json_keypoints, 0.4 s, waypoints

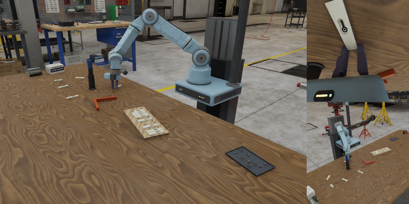R 529 -301 13, 7 3 -100, -44 90 0, 19. Base. Camera 1269 994 551, -58 -71 -40, -78 63 0
{"arm": {"points": [520.5, -305.3, 132.6, 537.6, -319.0, 13.0, 520.2, -283.8, 13.0]}, "base": [0.0, 0.0, 0.000]}

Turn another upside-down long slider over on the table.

{"arm": {"points": [520.3, -305.9, 132.7, 540.1, -323.8, 13.1, 518.0, -279.2, 13.1]}, "base": [0.0, 0.2, 0.000]}
